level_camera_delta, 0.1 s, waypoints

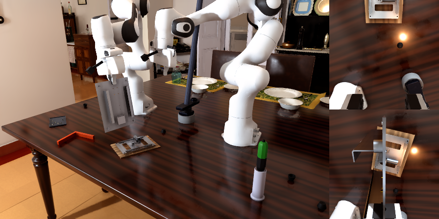R -239 297 1177, 14 98 -14, -62 19 76, 1. L -20 277 1272, -8 100 -5, -48 0 87, 44. Camera 632, -1 35 94, 100 2 0

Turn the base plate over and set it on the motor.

R504499501503512502499 L500500500
